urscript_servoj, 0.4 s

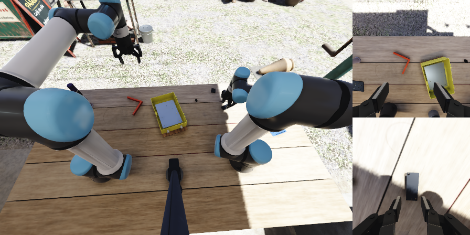R joints -17 -1 137 136 90 49, 449 -398 67, 0 0 -100, -91 -41 0, 41. L joints 8 5 83 88 90 8, 568 213 356, -1 0 -100, 0 -100 0, 85. Camera -94 -4 847, 50 -3 -87, -6 -100 0
servoj([-0.2903, -0.0172, 2.3859, 2.3658, 1.5748, 0.8527]) # right
rq_move(132) # right
servoj([0.1386, 0.0937, 1.4507, 1.5444, 1.5703, 0.1388]) # left
rq_move(0) # left

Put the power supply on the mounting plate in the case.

servoj([-0.2925, 0.0083, 2.4018, 2.4068, 1.5756, 0.8847]) # right
